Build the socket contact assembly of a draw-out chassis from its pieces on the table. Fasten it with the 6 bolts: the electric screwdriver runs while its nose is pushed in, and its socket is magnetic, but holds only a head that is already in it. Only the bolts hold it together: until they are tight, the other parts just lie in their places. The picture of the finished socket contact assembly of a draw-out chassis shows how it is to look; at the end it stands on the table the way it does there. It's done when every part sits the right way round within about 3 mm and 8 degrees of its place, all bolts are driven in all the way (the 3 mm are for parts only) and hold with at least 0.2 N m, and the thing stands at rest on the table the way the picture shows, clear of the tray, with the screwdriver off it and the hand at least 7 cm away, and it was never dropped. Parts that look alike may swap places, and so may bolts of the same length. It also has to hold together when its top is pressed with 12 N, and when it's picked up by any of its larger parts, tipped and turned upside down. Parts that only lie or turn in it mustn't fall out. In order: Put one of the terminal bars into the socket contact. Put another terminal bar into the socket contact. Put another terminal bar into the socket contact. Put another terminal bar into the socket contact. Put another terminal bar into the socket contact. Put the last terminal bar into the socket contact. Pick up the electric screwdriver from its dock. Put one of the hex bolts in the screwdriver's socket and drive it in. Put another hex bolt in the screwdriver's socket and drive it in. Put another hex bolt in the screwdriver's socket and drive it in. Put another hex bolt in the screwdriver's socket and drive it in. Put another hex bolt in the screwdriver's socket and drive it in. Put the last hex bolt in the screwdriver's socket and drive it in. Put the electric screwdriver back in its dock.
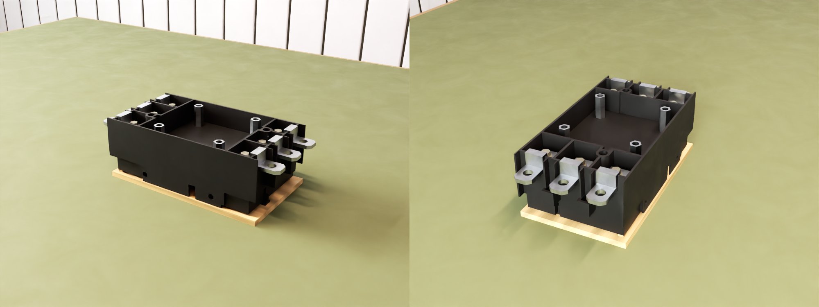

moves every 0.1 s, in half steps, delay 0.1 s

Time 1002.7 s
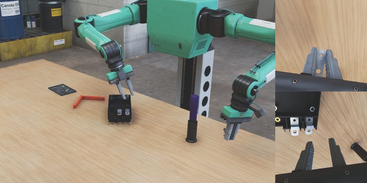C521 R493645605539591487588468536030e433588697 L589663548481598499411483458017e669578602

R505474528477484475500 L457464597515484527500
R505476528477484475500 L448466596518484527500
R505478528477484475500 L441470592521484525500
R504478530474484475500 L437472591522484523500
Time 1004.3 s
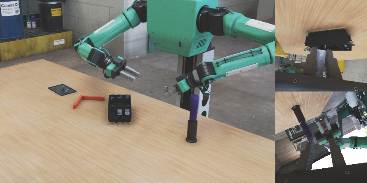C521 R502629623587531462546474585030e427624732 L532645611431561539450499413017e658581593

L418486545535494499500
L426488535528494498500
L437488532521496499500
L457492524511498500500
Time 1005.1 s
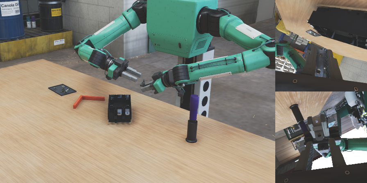C521 R503630623588530462545475586030e428626732 L508642623429548552455526414017e635588582

L500498503
hold
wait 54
R503498500
R509500497
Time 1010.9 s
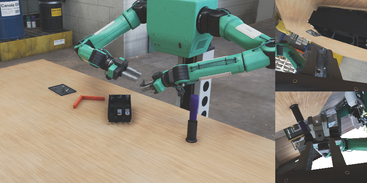C521 R503630623588530462545475586030e428626732 L509642623429548552455526414017e635588582

R513502493500498500500
R517504492
R521506493
R523506495
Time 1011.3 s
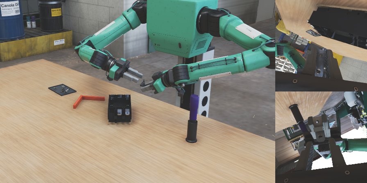C521 R505631621588530463545475586030e429626729 L509642623429548552455526414017e635588582

R520504495
R513502496
R507502499
hold
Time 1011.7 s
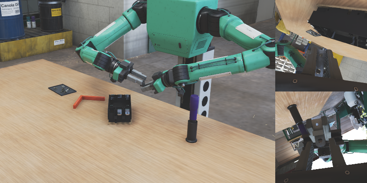C521 R509632619588530463544475586030e431627727 L509642623429548552455526414017e635588582

hold
R500498503499500501470
hold
hold
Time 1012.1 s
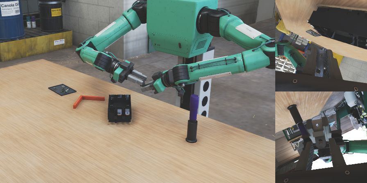C521 R510632619588530463545475586027e431628727 L509642623429548552455526414017e635588582

hold
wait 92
L500498503500500500515
L500498503500500500513
hold
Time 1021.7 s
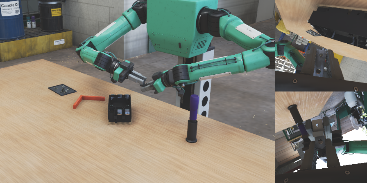C521 R510632619588530463545475586017e431627727 L509642623429548552455526414031e635588582

hold
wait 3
L510492496
L523486489499500499528
R491496505503500500500 L536476477493502498500
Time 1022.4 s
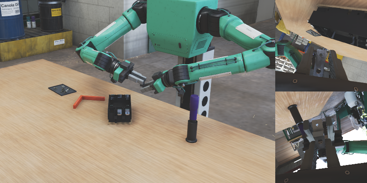C521 R510632619588530463545475586017e431627727 L509642622429548552455526414030e636588582

R480494508504500502500 L543468464485506495500
R469494508513500505500 L545466457476510492500
R465496503522498509500 L542470457469512491500
R463502496531498512500 L539476460468514489500
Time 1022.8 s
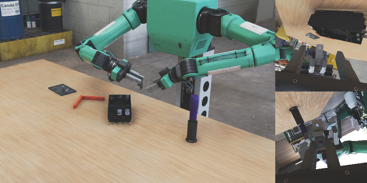C521 R506632620587533464545472585017e429625727 L518636615433555549453519414058e645583585

R465508492534500515500 L538478458466516488500
R466512488535502516500e490440460 L541478458468518487500e510474504
R468514484534502518500 L545478460471518487500
R469514482534502518500 L545478460471520487500
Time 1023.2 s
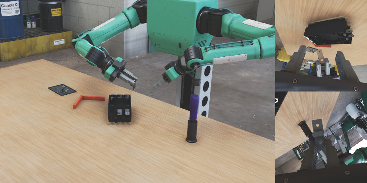C521 R499634618584549475548457576017e426614721 L526632606443571541444503417058e649577587

R472516482533504521500 L543480459469520485500
R474516481533506521500 L539482457471520484500
R474516481531506521500 L536482457472522485500
R474518481531506521500 L536482457473522484500
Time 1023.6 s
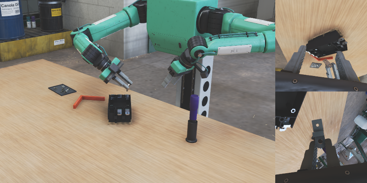C521 R493637614575564487557447563017e427604711 L535628597456584532433492427058e652574589

R476518481529508522500 L539482457475522482500
R476518481531508523500 L541482456475524482500
R474518481531510523500 L539482454475524482500
R474518481529510525500 L538482456476524481500e487484493
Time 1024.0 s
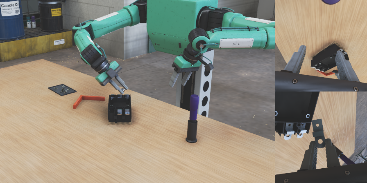C521 R487642609564577499568444548017e431596701 L543624587471593521420489441058e652573589

R474518481526510525500 L536482457478524480500
R476518484525510526500 L538488456479524478500
R478524485523512527500 L541494456479524478500
R478522483523512527500 L536500457482522481500
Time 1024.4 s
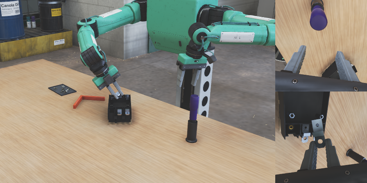C521 R482646605550586512580449531017e440589690 L552622577487599509410493457058e650570588

R476524484523512527500 L532508461485518484500
R478526483522512529500 L522518474492510488500
R481530485521512530500 L510522490
R488528490518510527500 L504516502499502499500
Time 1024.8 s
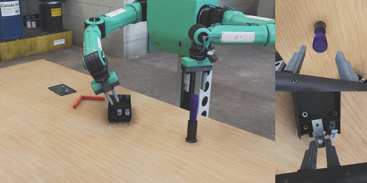C521 R477652600534591523591462515017e451586680 L558624568499600500405499470058e649570588

R492528494515508524500 L501506504
R496526498510506516500e547522474
R499524501504504507500 Le496496498
R498516504500502503500
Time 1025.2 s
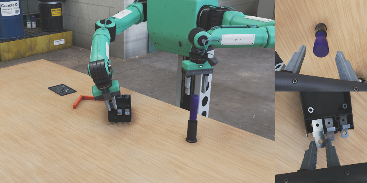C521 R475658598521593532597476506017e463588673 L559626568500600500404500471058e650572588

hold
hold
hold
hold
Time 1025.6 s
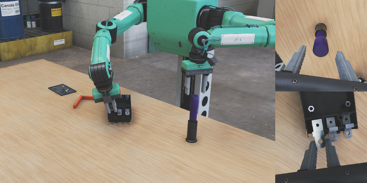C521 R475660598520593531597478505017e464589672 L558626568500600500404500471058e649570588

hold
hold
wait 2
R500498503
hold
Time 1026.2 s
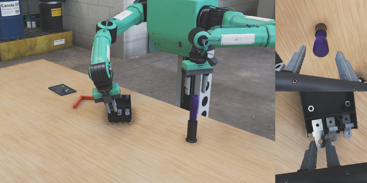C521 R475660598520593531597478505017e464589672 L558626568500600500404500471058e650570588

hold
hold
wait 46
R500500506506498500500
R498504507510498502500
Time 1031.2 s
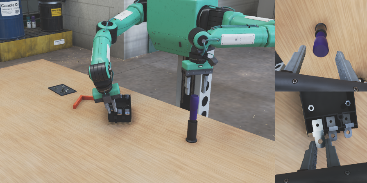C521 R475660598520593532597478505017e464589672 L558626568500600500404500471058e650570588

R500508506508498500500
R500506506
R497502506
R494500506499500501500
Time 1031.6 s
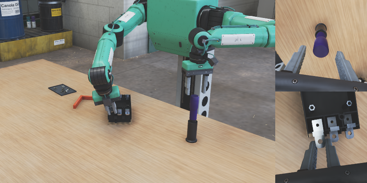C521 R475662598519591537597477505017e472591669 L559626568500600500404500471058e650570588

R496500504500500511500
R497502506499500523500
R497502506498498530500
R497502506496500531500
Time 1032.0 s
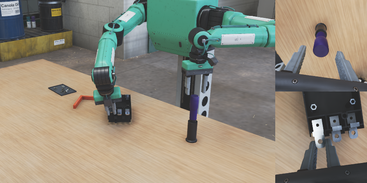C521 R474663598510593537599488505017e472590669 L559626568500600500404500471058e649570588

R500500506498500521500
R501500504
R503504506
R501506504
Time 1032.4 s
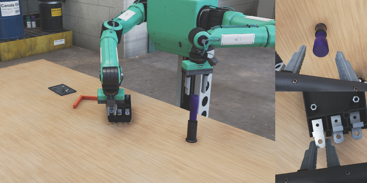C521 R474664598498593536600500505017e470588669 L558626568500600500404500471058e649570588

R498506504
R500506503
R498506504
R498506504
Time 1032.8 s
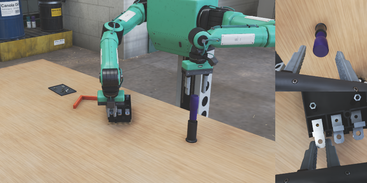C521 R474666598498593536600500505017e471589669 L558626568500600500404500471058e649570588

hold
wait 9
R498500504
hold
hold
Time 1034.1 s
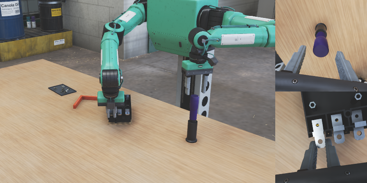C521 R474666598498593536600500505017e472590669 L558626568500600500404500471058e649570588

hold
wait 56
R500500506 L500500503
R500500511 L500508503
R500500514 L498520504
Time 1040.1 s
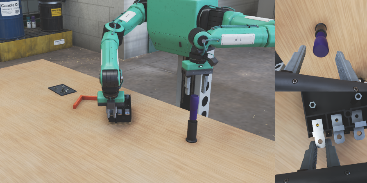C521 R474666598498593536600500505017e472590669 L558626568500600500404500471058e649570588

L500536506
R501500507500500500514 L498550504
R500500506500500500506 L499560501
L499562501
